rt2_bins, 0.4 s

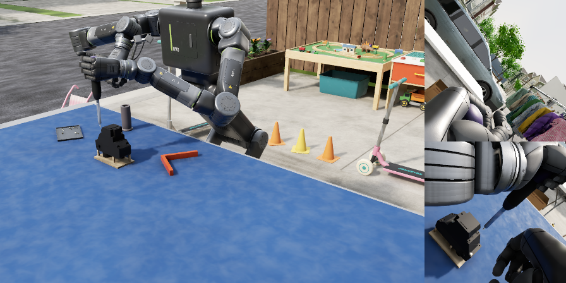R 424 8 980, 0 0 -100, 96 26 0, 0, tips 18 36 107, 19 57 108, 6 43 74, -10 41 66, -21 39 60. L 586 16 1112, 45 -89 12, -88 -46 -12, 0, tips 36 -63 103, 20 -36 70, 5 -34 69, -9 -31 65, -22 -31 60. Base. Camera 1397 1328 1423, -69 -62 -38, -66 75 0

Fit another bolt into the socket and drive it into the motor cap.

0 128 128 128 128 128 128 255 128 128 128 128 128 128 128 128 128 128 128 128 128 128 128 127 130 117 128 128 128 255 128 128 128 128 128 128 128 128 128 128 128 128 128 128 128 128 128 128
